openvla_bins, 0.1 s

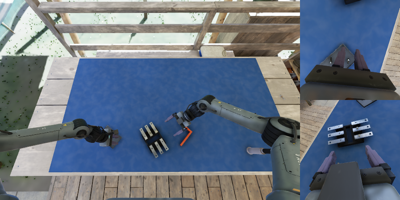R 141 180 785, -64 60 48, -50 -80 33, 94. L -226 267 789, 33 44 83, 3 88 -47, 30. Base. Head 0 68. Camera 903, 0 -37 -93

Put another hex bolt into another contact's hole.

128 128 128 128 128 128 255 116 131 129 130 115 129 81 128 128 128 128 128
